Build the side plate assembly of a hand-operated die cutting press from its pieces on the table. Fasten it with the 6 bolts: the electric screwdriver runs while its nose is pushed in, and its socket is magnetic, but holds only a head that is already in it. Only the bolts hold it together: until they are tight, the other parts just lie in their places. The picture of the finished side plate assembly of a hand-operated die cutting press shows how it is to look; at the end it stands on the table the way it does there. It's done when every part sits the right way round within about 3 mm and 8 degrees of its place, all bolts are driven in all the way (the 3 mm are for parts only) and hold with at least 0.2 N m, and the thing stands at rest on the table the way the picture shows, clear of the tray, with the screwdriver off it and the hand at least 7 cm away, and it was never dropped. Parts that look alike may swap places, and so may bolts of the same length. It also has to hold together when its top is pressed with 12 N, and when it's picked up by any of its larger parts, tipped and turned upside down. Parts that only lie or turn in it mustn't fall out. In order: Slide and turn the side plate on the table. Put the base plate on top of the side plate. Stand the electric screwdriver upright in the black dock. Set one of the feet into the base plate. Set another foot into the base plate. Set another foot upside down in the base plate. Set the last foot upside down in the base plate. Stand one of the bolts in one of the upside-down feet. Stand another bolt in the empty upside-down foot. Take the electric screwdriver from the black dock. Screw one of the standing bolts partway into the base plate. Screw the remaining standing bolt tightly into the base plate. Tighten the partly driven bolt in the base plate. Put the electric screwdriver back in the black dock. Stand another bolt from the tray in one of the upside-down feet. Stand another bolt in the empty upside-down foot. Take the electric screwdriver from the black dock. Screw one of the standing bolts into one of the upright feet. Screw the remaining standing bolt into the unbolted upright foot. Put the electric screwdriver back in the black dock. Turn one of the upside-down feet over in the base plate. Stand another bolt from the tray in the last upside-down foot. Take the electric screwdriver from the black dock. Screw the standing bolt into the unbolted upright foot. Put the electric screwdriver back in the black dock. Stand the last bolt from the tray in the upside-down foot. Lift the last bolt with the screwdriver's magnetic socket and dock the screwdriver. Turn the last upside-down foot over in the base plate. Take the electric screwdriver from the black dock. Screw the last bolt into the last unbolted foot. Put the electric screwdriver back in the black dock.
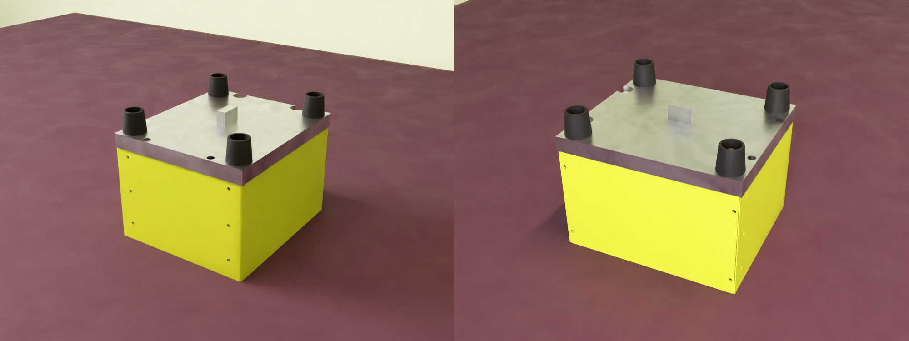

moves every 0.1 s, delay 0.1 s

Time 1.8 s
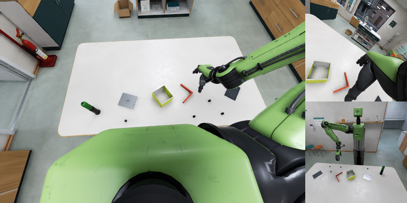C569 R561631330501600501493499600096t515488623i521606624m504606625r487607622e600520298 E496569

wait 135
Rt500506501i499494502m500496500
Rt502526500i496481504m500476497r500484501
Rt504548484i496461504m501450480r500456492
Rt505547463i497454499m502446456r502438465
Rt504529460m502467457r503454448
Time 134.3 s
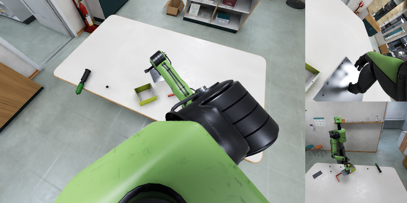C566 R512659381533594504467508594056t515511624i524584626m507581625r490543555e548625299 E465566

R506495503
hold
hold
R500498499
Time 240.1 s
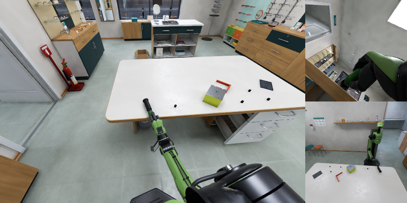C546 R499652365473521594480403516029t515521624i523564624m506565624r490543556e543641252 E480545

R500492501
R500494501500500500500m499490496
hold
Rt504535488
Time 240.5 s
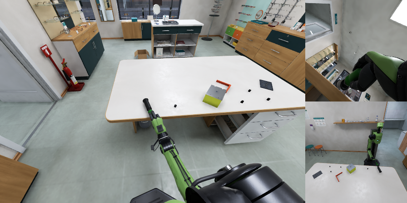C546 R499650365473524593479404519029t514521624i523564624m507565624r490543556e544641251 E480545

hold
hold
hold
R499494501499500500500
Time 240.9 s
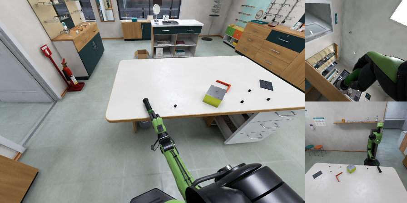C546 R500650365473524593479404519029t515521624i523564624m506565624r490543556e544641251 E480545

R499491502498500499500
R499487504495500499500
R498483506493500499500
R497478508492500498500
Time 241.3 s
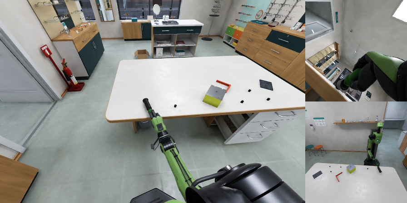C545 R499648366474529592478405523029t515521624i523564624m506565624r490543556e545641250 E480545

R497477509491500498500
R497478510490500498500
R497479510490500499500
R497480510491501499500
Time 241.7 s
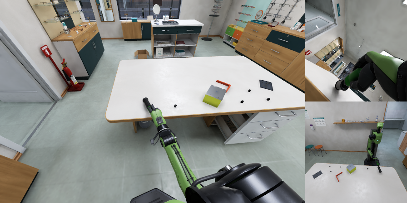C545 R498641369475543587475410537029t515521624i523564624m506565624r490543556e546641251 E480545

R497482511491501499500
R497482511490501500500
R497483512490501500500
R496483513490502500500
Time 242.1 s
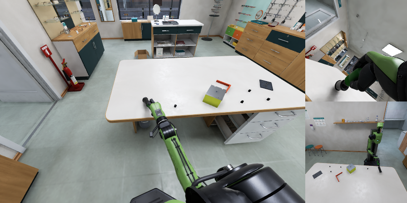C545 R497634373476556580475417550029t515521624i523564624m506565625r490543556e544641257 E480545

R495483514490502500500
R495484514490502500500
R496485513490502499500
R496486514490502499500t504535488i498489496
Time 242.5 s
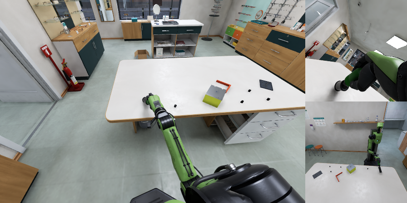C545 R496629378479567571476426563029t515522624i523565625m506566625r490543556e541640266 E480545

R496487515490502499500
R496488516489502499500
R496489517489502499500
R496490517490502498500m500488495
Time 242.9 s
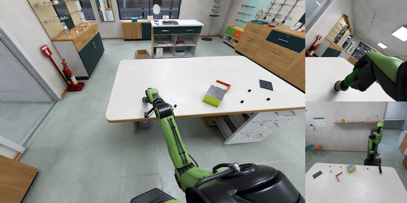C545 R494624384482578560477437574029t515522624i523566625m506566625r490543556e536637278 E480545

R496492517490502498500t504534488
R495492516490501498500i498487496
R495493514491501498500
R496493513493501498500
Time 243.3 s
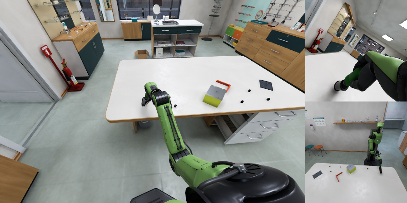C545 R493621390485587548477450584029t515523624i523566625m506567625r490543556e531631290 E480545

R496493512494501498500
R496494511494501498500
R497494510494501498500
R497495510494500498500
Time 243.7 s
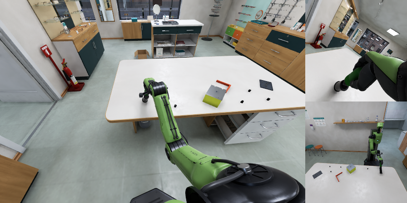C545 R491619395488591539477460589029t515523624i523567625m506567625r490543556e527625299 E480545

R497495510495500498500
R497495511495500499500
R496495511494500499500t504532488m500486494
R496495511494500498500
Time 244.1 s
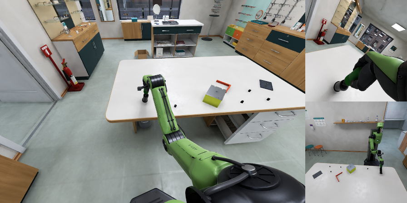C545 R490618400491595531476468592029t515524624i523567625m506568625r490543556e524619305 E480545

R497496511495500498500
R496497512495500498500
R496499510494500498500t502530489i498484495
R496499510493500498500
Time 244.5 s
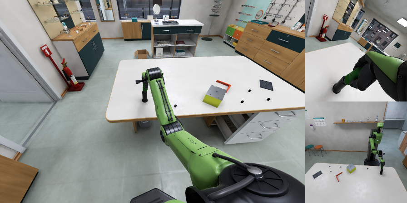C546 R488616405493597523476476594029t516525624i523568625m507569625r490543556e521611312 E480545

R496499509493500498500m499484494
R497500509494500498500
R497500509494499498500
R497499510494499498500
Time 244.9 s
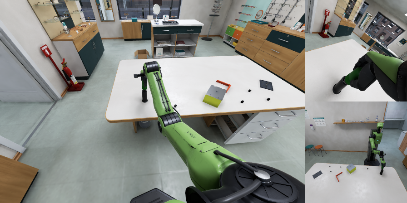C546 R487616409496599514475486596029t516525624i523568625m506569625r490543556e519603318 E480545

R496498511494499498500
R496499512495499498500
R497498510496500498500
R498498506497500499500
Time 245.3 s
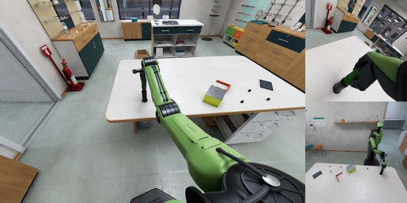C545 R485617414499600505474495596029t516525624i523568625m506569625r490543556e517592323 E480545

R498498503498500499500
R499498501
R500498500500500500500
hold
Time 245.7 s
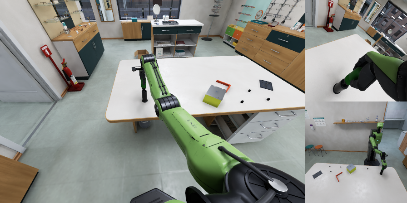C545 R484617416500600501473499596028t516525624i523568625m506569625r490543556e516587325 E480545

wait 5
Rt502530490
hold
hold
Rt502530489i499484495
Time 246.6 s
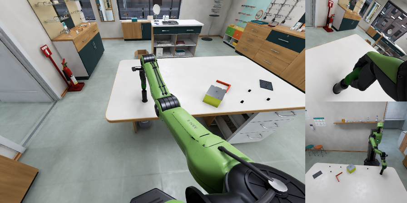C545 R484617416500600501474499596029t515525624i523568625m506569625r490543556e516587325 E480545

hold
hold
hold
Rt504530490
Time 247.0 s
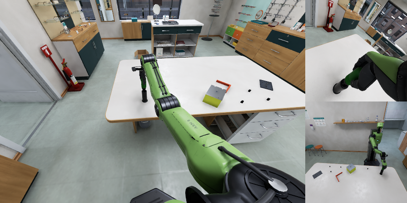C545 R484617416500600501474499596028t514525624i524568625m506569625r490543556e516587325 E480545

hold
hold
Rt504530489
hold
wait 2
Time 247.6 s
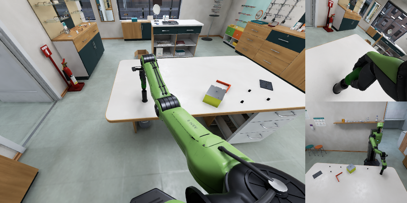C545 R484617416500600501474499596028t514525624i524568625m506569625r490543556e516587325 E480545

hold
Rt505530490i497484495
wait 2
Rt504530489
hold
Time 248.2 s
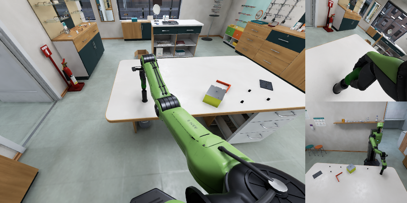C545 R484617416500600501473499596029t516525624i523568625m506569625r490543556e516587325 E480545

hold
Rt502530489
hold
hold
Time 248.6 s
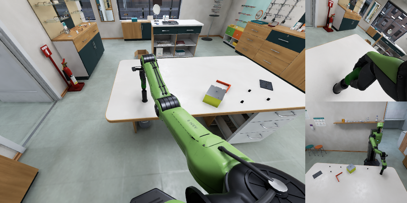C545 R484617416500600501473499596028t516525624i523568625m506568625r490543556e516587325 E480545

hold
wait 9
R501499500t502530489
R502500499
R502501498
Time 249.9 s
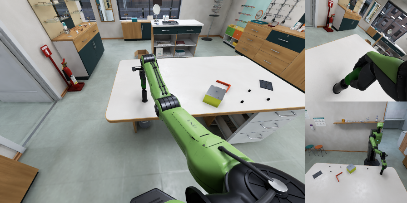C545 R484617416500600501474499596028t516525624i523568625m506569625r490543556e516587325 E480545

R501502498
R500504499
R499504499
R499504499
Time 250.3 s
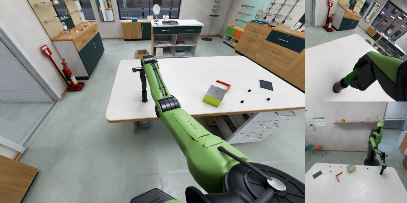C545 R485618415500600501474499596028t515525624i523568625m506569625r490543556e516588325 E480545

R500505499
R501506500
hold
hold
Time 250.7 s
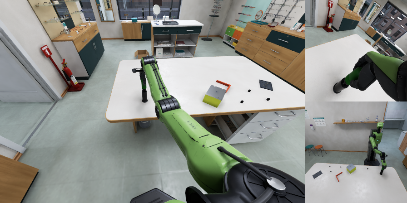C545 R485618416500600502474498596028t515525624i523568625m506568625r490543556e516589325 E480545

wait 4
R501507500
R500508500
R500509499
R500510499
R501511500
R500500501500500500500
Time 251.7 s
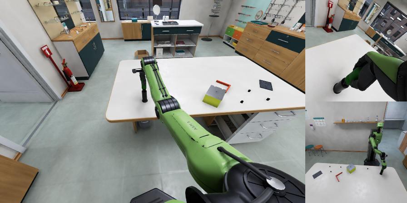C545 R484619416500600502474498596028t515525624i523567625m506568625r490543556e516589325 E480545

hold
R500501502
hold
hold
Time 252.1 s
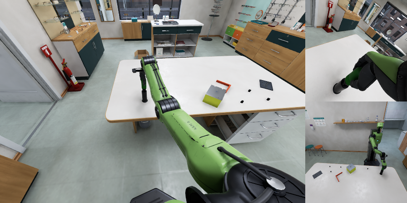C545 R484618416500600502474498596028t515525624i523567625m506568625r490543556e516589325 E480545

hold
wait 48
Rt502530490
hold
hold
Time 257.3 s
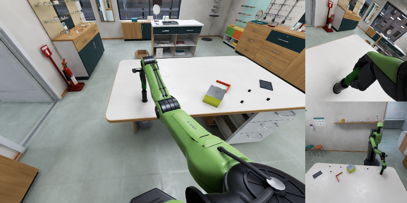C545 R485618416500600502474498596028t515525624i523567625m506568625r490543556e516589325 E480545

hold
hold
hold
Rt503530490
hold
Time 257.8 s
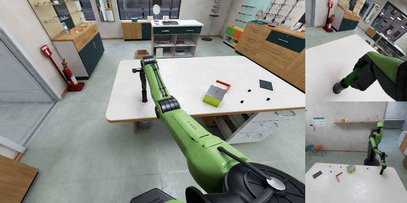C545 R485618416500600502474498596028t514524624i523567625m506568625r490543556e516589325 E480545

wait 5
Rt504530490
hold
hold
hold
hold
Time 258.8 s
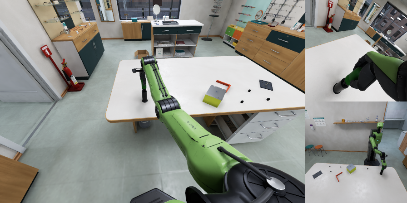C545 R485618416500600502474498596028t515524624i523567625m506568625r490543556e516589325 E480545

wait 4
R500500501
R500499500
R500500499
R499500498
R499500497
R499501498
